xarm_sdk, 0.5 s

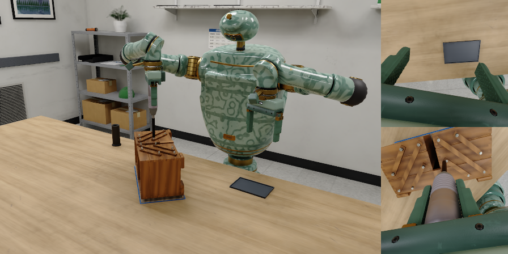R 483 -177 325, 0 0 -100, -71 -70 0, 35. L 455 249 273, -1 0 -100, -34 -94 0, 100. Base. Camera 1439 567 626, -81 -49 -32, -52 85 2
right.set_servo_cartesian([483.1, -177.4, 324.8, -179.8, 0.1, -45.5])
right.set_gripper_position(267)
left.set_servo_cartesian([454.7, 248.7, 272.8, 179.8, 0.4, -19.6])
left.set_gripper_position(770)
base.move(0.0, 0.0, 0.0)

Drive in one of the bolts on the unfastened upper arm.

right.set_servo_cartesian([524.0, -137.2, 331.8, -179.8, 0.0, -45.5])
right.set_gripper_position(191)
left.set_servo_cartesian([454.3, 249.3, 272.6, 179.8, 0.3, -19.7])
base.move(-0.1, 0.0, 0.0)
